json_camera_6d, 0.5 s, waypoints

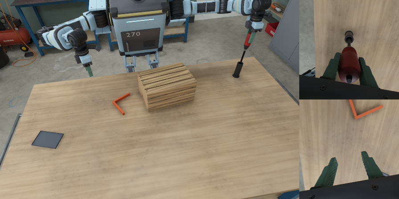R -339 -158 1083, 4 68 73, 48 63 -61, 52. L 611 -373 1190, 5 69 73, 7 72 -69, 37. Base. Camera 931, -4 -68 -73
{"right": {"position": [-0.339, -0.158, 1.083], "rotation": [0.876, -0.378, 0.300, 0.480, 0.629, -0.612], "gripper": 0.052}, "left": {"position": [0.611, -0.373, 1.190], "rotation": [0.996, -0.084, 0.011, 0.069, 0.723, -0.688], "gripper": 0.037}, "base": [0.000, 0.000, 0.000]}

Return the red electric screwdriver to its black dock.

{"right": {"position": [-0.339, -0.158, 1.083], "rotation": [0.876, -0.378, 0.300, 0.480, 0.629, -0.612], "gripper": 0.052}, "left": {"position": [0.615, -0.327, 1.240], "rotation": [0.996, -0.084, 0.011, 0.069, 0.722, -0.688], "gripper": 0.000}, "base": [0.000, 0.000, 0.000]}
